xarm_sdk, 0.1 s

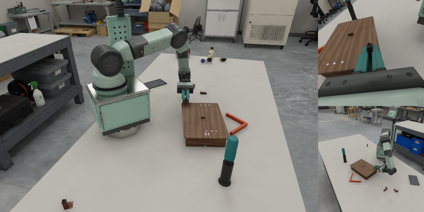R 52 365 93, 82 -49 -29, -51 -86 0, 12. Camera 920 -245 697, -76 39 -52, 46 89 -2
arm.set_servo_cartesian([51.7, 364.5, 92.6, -179.6, -73.1, -31.1])
arm.set_gripper_position(108)

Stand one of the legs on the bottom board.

arm.set_servo_cartesian([51.6, 364.5, 90.3, -179.6, -73.1, -31.0])
arm.set_gripper_position(66)
